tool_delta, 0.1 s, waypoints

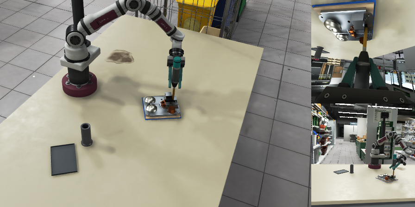R 152 929 1247, -2 57 -82, 100 -1 -4, 33. Camera 1820, 4 64 77, 100 -7 0

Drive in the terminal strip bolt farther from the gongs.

R499500499499500499467
